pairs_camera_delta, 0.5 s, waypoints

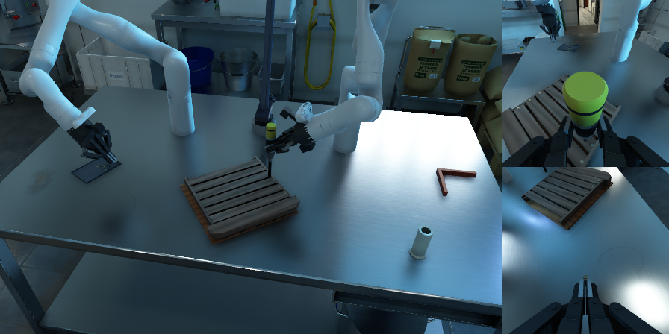R -464 -33 1330, 58 70 41, -40 68 -62, 2. L 73 -70 1268, -75 27 61, 40 -55 73, 31. Camera 914, 0 -79 -61

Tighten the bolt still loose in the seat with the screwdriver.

R: position x=+54 y=+24 z=-34 rotation rx=-8.5 ry=+7.9 rz=-17.1 grip=-2 | L: position x=+13 y=+7 z=+16 rotation rx=+0.5 ry=+1.2 rz=+0.9 grip=-31
